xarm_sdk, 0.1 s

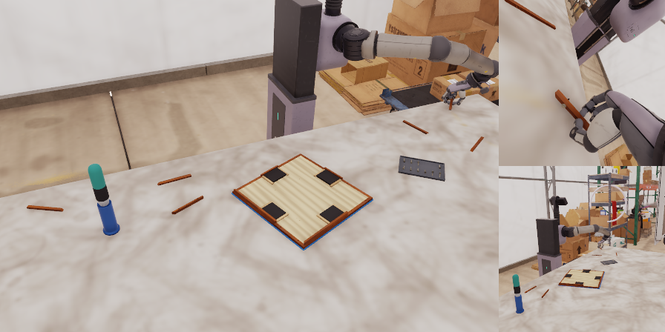R 481 -303 8, 0 2 -100, -70 72 1, 0, tips 15 31 90, 16 49 91, 5 38 52, -8 36 47. Base. Camera -863 -1484 914, 28 74 -61, 93 -36 0
arm.set_servo_cartesian([481.1, -302.5, 8.2, 179.4, 0.6, -135.8])
arm.set_gripper_position(0)
arm.move_thumb(14.7, 30.9, 89.8)
arm.move_index(15.7, 48.9, 91.0)
arm.move_middle(5.1, 38.0, 52.3)
arm.move_ring(-8.4, 36.0, 47.1)
base.move(0.0, 0.0, 0.0)

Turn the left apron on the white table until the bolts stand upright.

arm.set_servo_cartesian([479.9, -297.3, 7.2, 179.3, 0.6, -124.8])
arm.move_thumb(15.3, 36.0, 88.1)
arm.move_index(16.6, 43.1, 87.9)
arm.move_middle(5.1, 38.0, 52.2)
arm.move_ring(-8.4, 36.0, 47.0)
base.move(-0.2, 0.0, 0.0)
